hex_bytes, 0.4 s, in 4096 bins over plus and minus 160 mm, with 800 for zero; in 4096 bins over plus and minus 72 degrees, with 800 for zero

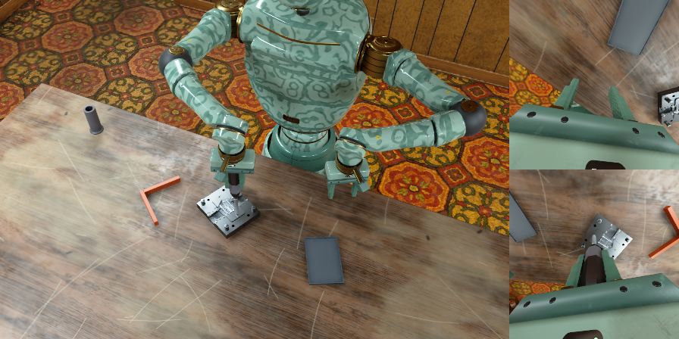R -73 1089 843, 0 100 0, -100 0 8, 29. L 228 1157 859, -1 100 0, -99 -1 -11, 56. Base. Camera 1279, -1 77 63, 100 2 0

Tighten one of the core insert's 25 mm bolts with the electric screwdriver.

7CC80284E800800800D3E8008008008008008007EB800800800
